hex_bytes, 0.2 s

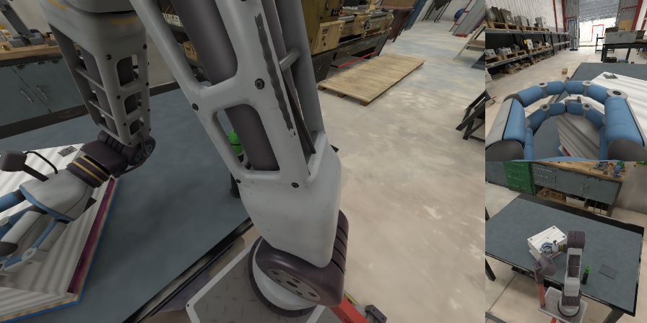R -359 249 54, -47 10 -88, -88 5 48, 0, tips 18 -8 130, 18 7 130, -18 8 131, -18 -9 131. Base. Camera 439, 0 72 70, 100 0 0

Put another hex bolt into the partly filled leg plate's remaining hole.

800800800800800800EFD8007DC80E80082F80D80083B80F8007D3812800800800
